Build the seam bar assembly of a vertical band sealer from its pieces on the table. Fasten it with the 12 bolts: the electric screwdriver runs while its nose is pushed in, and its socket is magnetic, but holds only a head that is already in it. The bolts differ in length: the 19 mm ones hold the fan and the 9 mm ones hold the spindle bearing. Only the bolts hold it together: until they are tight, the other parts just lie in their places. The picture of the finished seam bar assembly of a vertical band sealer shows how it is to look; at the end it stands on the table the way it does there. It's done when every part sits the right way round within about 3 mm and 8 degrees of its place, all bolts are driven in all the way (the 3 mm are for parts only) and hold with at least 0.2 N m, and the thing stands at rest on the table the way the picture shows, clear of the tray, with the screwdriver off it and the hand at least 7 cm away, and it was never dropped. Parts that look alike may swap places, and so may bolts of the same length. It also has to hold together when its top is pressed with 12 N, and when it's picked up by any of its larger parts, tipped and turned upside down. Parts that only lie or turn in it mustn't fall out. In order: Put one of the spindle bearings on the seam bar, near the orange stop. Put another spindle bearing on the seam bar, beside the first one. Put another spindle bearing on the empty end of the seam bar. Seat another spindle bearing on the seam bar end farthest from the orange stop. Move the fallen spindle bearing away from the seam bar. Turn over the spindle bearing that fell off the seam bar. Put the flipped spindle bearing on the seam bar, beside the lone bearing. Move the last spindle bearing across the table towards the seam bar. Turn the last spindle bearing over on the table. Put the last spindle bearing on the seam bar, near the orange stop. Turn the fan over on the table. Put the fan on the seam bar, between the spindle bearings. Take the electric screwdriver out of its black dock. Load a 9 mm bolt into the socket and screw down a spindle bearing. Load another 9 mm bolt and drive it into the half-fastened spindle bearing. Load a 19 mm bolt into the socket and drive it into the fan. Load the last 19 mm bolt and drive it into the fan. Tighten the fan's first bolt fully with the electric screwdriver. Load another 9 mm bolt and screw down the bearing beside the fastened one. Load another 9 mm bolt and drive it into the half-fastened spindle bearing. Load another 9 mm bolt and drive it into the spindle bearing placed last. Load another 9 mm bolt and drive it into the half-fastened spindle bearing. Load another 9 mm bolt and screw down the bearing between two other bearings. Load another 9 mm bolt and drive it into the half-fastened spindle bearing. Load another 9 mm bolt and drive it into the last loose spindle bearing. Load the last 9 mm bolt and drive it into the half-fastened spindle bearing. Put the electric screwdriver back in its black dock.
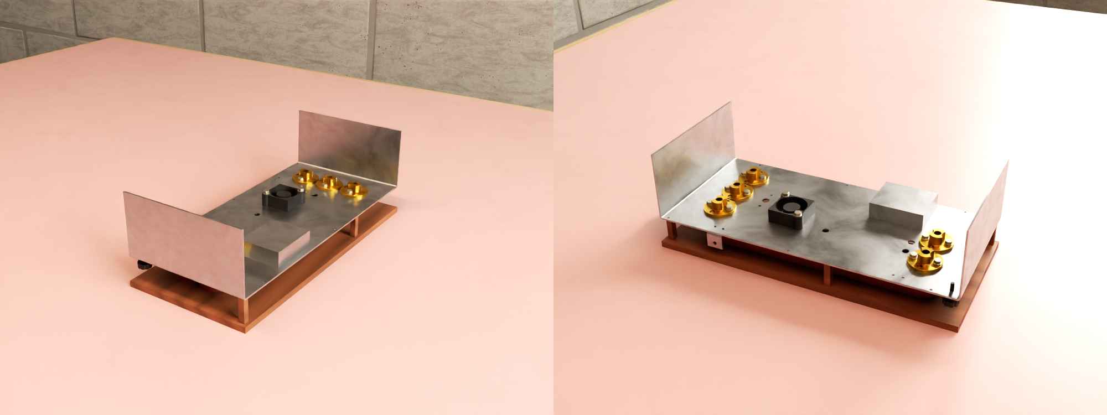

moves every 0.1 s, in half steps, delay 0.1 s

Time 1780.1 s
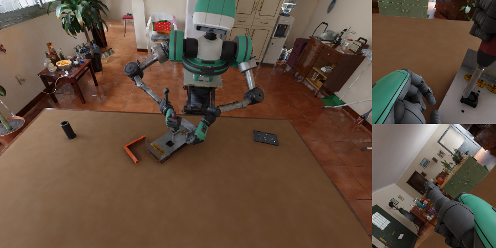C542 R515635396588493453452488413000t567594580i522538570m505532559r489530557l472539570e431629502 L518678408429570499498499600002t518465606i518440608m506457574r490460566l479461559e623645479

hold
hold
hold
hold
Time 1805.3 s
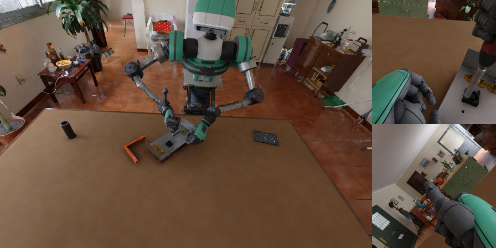C542 R514635396588493453452488413000t567594580i521538570m505532558r489530556l473538569e430629502 L518678407429570499498499600002t518465606i518440608m506457574r490460566l479461559e623645479

hold
hold
hold
hold
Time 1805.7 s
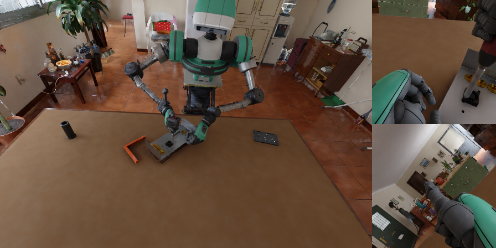C542 R514635396588493453452488413000t567594580i521538570m505532558r489530556l473538569e431629502 L518678407429570499498499600002t518465606i518440608m506457574r490460566l479461559e623645479

hold
Rr499502497
hold
hold
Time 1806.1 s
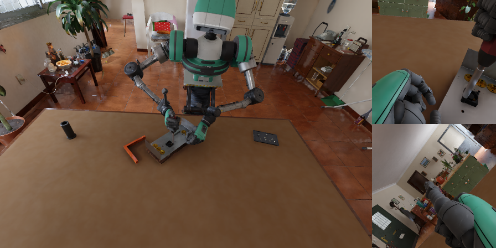C542 R514635396588492454453489412000t567594580i521537569m505532558r489530556l473538569e431629502 L518678407429570499498499600002t518465606i518440608m506457574r490460566l479461559e623645479

Ri501501496
Rl500500497
hold
Rr500502497
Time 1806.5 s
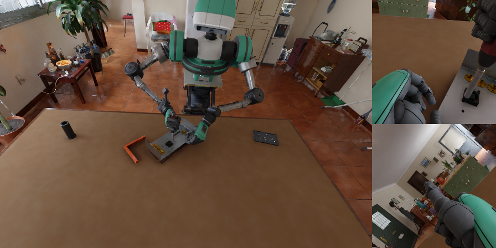C542 R514635396588493453453488413000t567594580i522537569m505532558r488530556l473538569e431629502 L518678408429570499498499600002t518465606i518440608m506457574r490460566l479461559e623645479

Rl500500497
Ri500500496
Rr500502496
hold
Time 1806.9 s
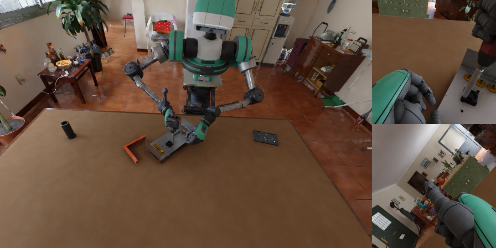C542 R514635396588492453452488413000t567593580i522537569m505532558r489530556l473537569e430629502 L518677408429570499498500600002t518465606i518440608m506457574r490460566l479461559e623645479

hold
hold
Ri500501496
hold
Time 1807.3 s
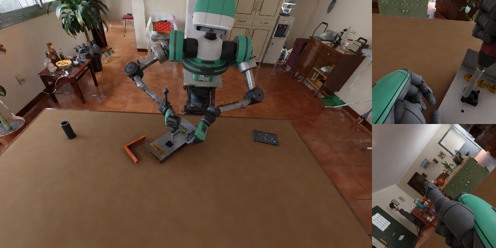C542 R514635396588492453452487413000t567593580i522536569m505532558r489530555l473537569e431629502 L518678408429570499498500600002t518465606i518440608m506457574r490460566l479461559e623645479

Rl500501497
hold
hold
hold
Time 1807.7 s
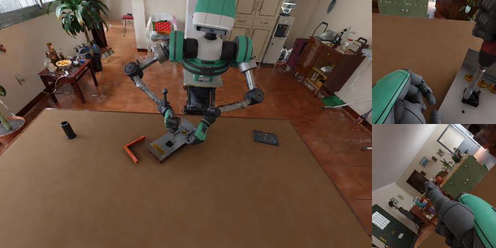C542 R513635395588492453453490412000t567594580i522537569m506532558r489529555l473537569e430629502 L517678407429570499498499600002t518465606i518440608m506457574r490460566l479461559e623645479

Rl499500496
hold
hold
hold
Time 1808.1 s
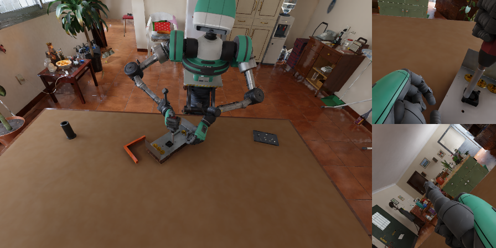C542 R514635396588492453452488413000t567594580i522537569m505532558r489530556l472537569e431629502 L518678407429570499498499600002t518465606i518440608m506457574r490460566l479461559e623645479

hold
hold
hold
hold
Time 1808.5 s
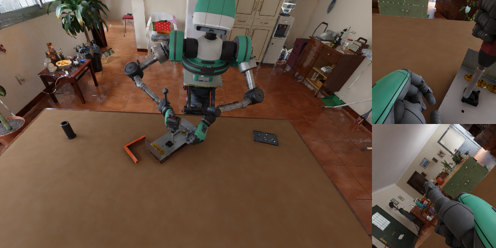C542 R514635396588492453452488413000t567594580i522537569m505532558r489530556l472537568e431629502 L518678408429570499498499600002t518465606i518440608m506457574r490460566l479461559e623645479

hold
hold
hold
hold
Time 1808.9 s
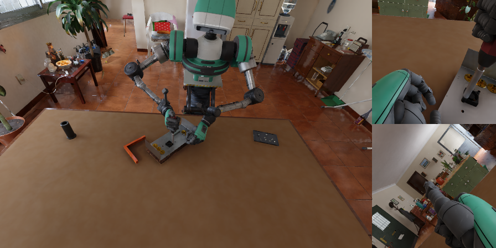C542 R514635396588492453452488413000t567594580i522537569m505532558r489530556l472537568e431629502 L518678408429570499498499600002t518465606i518440608m506457574r490460566l479461559e623645479

hold
hold
hold
hold
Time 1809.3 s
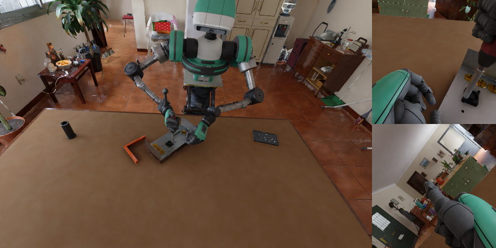C542 R514635396588492453452488413000t567594580i522537569m505532558r489530556l472537568e431629502 L518678407429570499498499600002t518465606i518440608m506457574r490460566l479461559e623645479

hold
hold
hold
hold
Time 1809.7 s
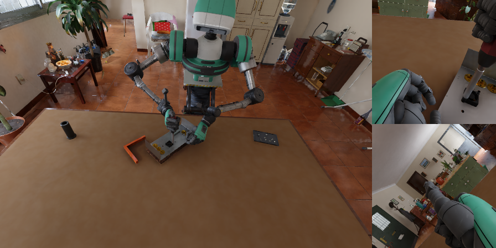C542 R514635396588492453452488413000t567594580i522537569m505532558r489530556l472537568e431629502 L518678407429570499498499600002t518465606i518440608m506457574r490460566l479461559e623645479

hold
hold
hold
hold
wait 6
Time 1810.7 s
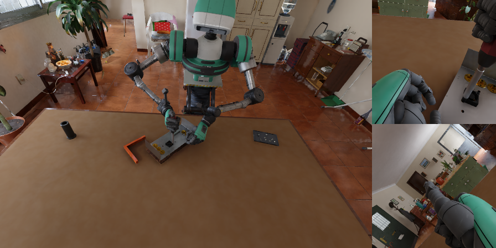C542 R514635396588492453452488413000t567594580i522537569m505532558r489530556l472537568e431629502 L518678407429570499498499600002t518465606i518440608m506457574r490460566l479461559e623645479

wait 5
R497502501
R496498502
R496494502
R496490502
R496482502
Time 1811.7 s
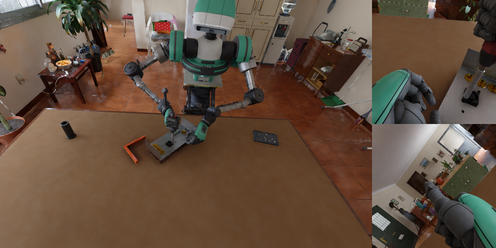C542 R513635396588492453452489413000t567594580i522537569m505532558r489530556l472537568e430629502 L518678407429570499498499600002t518465606i518440608m506457574r490460566l479461559e623645479

R496472502
R497476501
hold
R500498500
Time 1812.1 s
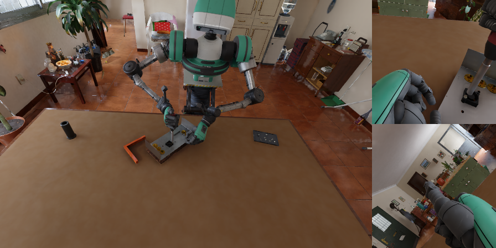C542 R513631396588491453452489413000t567594580i522537569m505532558r489530556l472537568e429627502 L518678407429570499498499600002t518465606i518440608m506457574r490460566l479461559e623645479

hold
hold
hold
hold
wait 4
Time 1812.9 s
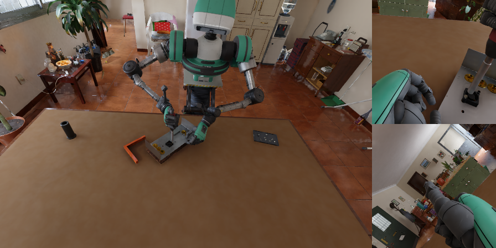C542 R513631396588492453452489413000t567594580i522537569m505532558r489530556l472537568e429627502 L518678407429570499498499600002t518465606i518440608m506457574r490460566l479461559e623645479

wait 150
R499494502 L506496502503498499500
R499482502 L525482509512492493500
R499468502 L546468514522486486500
R502460501 L558460517527484482500e530466484
R503456502 L563460518529484481500
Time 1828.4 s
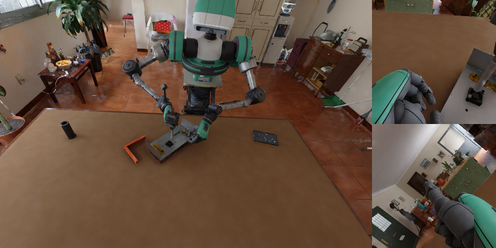C542 R512628396588491453452489413000t567594580i522537569m505532558r489530556l472537568e429625502 L522675409432573501493492599002t518465606i518440608m506457574r490460566l479461559e626644478

R509456504 L564462519529482481500
R520458506 L566464520530482479500
R536466512 L570464520527480477500
R548470518500502500500 L575466521524478475500
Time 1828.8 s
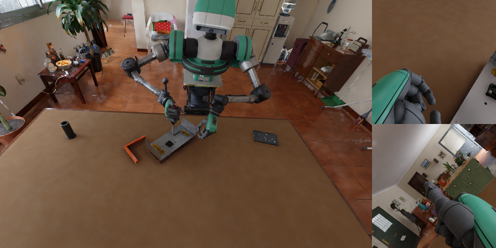C542 R514621396588492453452489413000t567594580i522537569m505532558r489530556l472537568e428622501 L533669412440580507480477595002t518465606i518440608m506457574r490460566l479461559e631638476

R556474520 L578472523521476476500e523470491
R559474520 L580476524521476476500
R560474518501502503500 L583484526521476476500
R560474518 L585488528519474474500
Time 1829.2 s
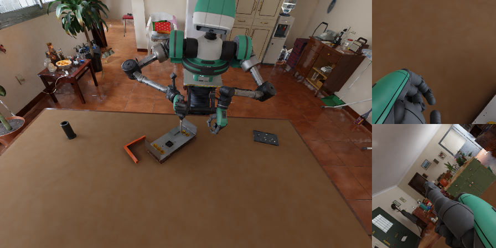C542 R525615400587491452451489413000t567594580i522537569m505532558r489530556l472537568e430623496 L551662418453587512459466585002t518465606i518440608m506457574r490460566l479461559e635632474

R559474515502502501500 L588492530515472474500
R558476517 L591494529512472474500
R557474519500502500500 L593498530511470476500e541466510
R558476522 L591500529509470475500e550444507
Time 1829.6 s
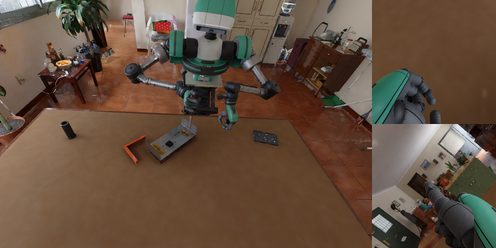C542 R536610403587492451450489414000t567594580i522537569m505532558r489530556l472537568e436626489 L568661423465593514439467572002t518465606i518440608m506457574r490460566l479461559e641629476

R559474520500502500500 L593500530507468476500e554430509
R560478518502502501500 L593500530504466479500e551432514
R560480518 L593500530502466479500e547434519
R559484520502502501500 L591506529502466479500e542440520
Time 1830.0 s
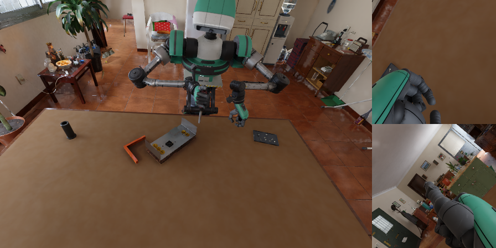C542 R548605407586491450449489415000t567594580i522537569m505532558r489530556l472537568e444629482 L587661429477597512420475555002t518465606i518440608m506457574r490460566l479461559e651617479

R559484520e553512463 L586510526499464483500e537456527
R560488518499504502500 L582518525496462485500
R562488519 L577524525494462487500
R563492520500502500500 L574534525493464488500
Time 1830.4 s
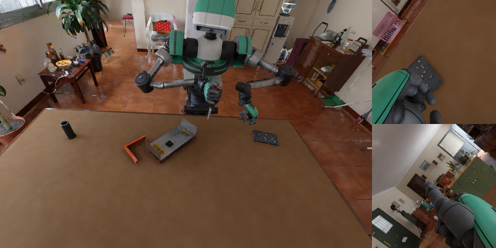C542 R559603411585492449448489415000t567594580i522537569m505532558r489530556l472537568e454632475 L603662434486599507408484536002t518465606i518440608m506457574r490460566l479461559e659609484

R562492522e562510472 L570538525492464490500
R561492521502502501500 L564540523491464492500
R561492521 L562540519492462494500
R562492519502502501500 L560542518489462498500
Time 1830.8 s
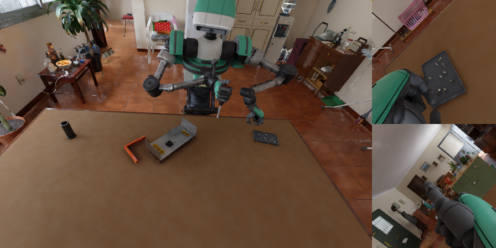C542 R573601415584491447446489416000t567594580i522537569m505532558r489530556l472537568e467635469 L619670439493600498401493509002t518465606i518440608m506457574r490460566l479461559e664610492

R559492520 L560542518488462497500
R554492519500502500500e559500487 L556544518489466498500
R545494515 L542542513491474499500
R534496510 L527536510496484499500
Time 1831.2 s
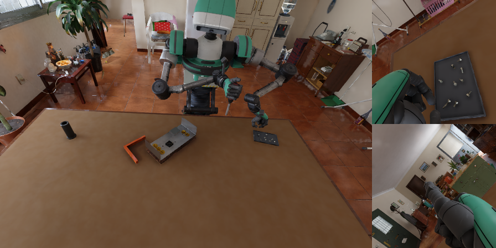C542 R584600419584492446445489417000t567594580i522537569m505532558r489530556l472537568e480636466 L631679442496599489402495483002t518465606i518440608m506457574r490460566l479461559e667611499

R518498505 L511522505498492499500
hold
hold
hold
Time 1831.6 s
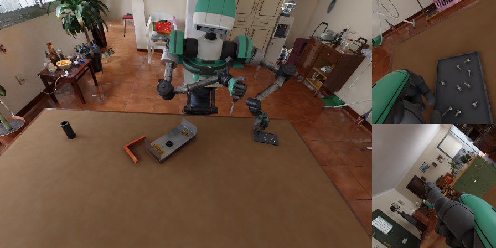C542 R589599420584491446445489417000t567594580i522537569m505532558r489530555l472537568e485636466 L635684444498599487403495476002t518465606i518440608m506457574r490460566l479461559e668612500

hold
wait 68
L500502500
L501512496
L502522494e495502489
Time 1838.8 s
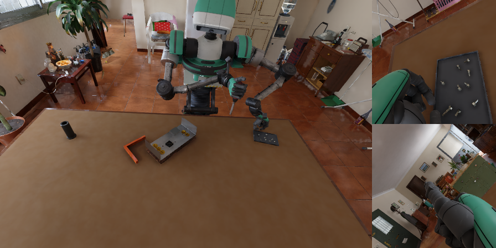C542 R589599420584491446445489417000t567594580i522537569m505532558r489530555l472537568e485636466 L634684444498599487403495476002t518465606i518440608m506457574r490460566l479461559e668612500

L501522491
L501516491
L499514490
L498512492
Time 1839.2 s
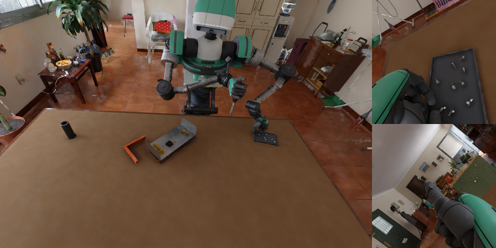C542 R589599420584491446445489417000t567594580i522537569m505532558r489530555l472537568e485636466 L635688442498599487403495476002t518465606i518440608m506457574r490460566l479461559e667613498

L499508494
L500506500
hold
L500502500
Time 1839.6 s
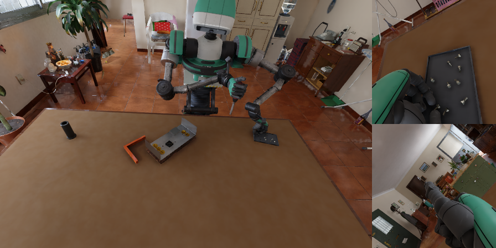C542 R589599420584491446445489417000t567594580i522537569m505532558r489530555l472537568e485636466 L635691441498599487403495476002t518465606i518440608m506457574r490460566l479461559e666614497

L500502500
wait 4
Li499500500
hold
Li499499500
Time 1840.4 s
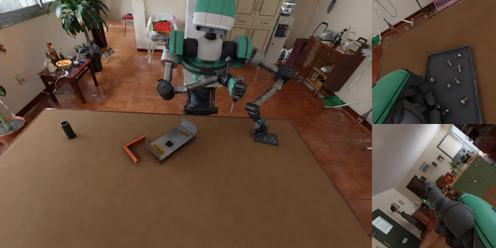C542 R589599420584491446445489417000t567594580i522537569m505532558r489530555l472537568e485636466 L635691441498599487403495476002t518465606i518440607m506456574r490460566l479461559e666614497

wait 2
L498500499
L496502499
L492502497
L492502497
L494502498
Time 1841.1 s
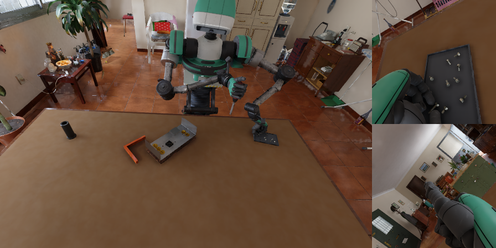C542 R589599420584491446445489417000t567594580i522537569m505532558r489530555l472537568e485636466 L634691440498599487403495476002t518465606i518440607m506456574r490460566l479461559e665614497

hold
Li500500501
Lt500496500i501504501
hold
